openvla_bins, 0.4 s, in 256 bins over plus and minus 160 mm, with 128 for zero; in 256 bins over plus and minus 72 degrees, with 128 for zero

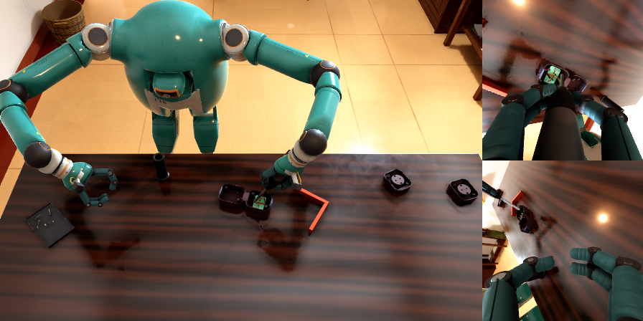R -395 102 1236, 69 50 53, -60 80 3, 20, tips 0 -19 129, 12 18 131, -12 18 131. L 95 73 1256, -41 52 75, -90 -11 -42, 23, tips 0 21 145, 12 -17 146, -12 -22 146. Base. Camera 1935, 1 -64 -77

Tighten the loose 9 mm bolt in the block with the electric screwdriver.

128 128 128 128 128 128 41 128 128 128 128 128 128 128 128 128 122 113 133 127 145 114 17 128 128 128 128 128 128 128 128 128 128 128 128
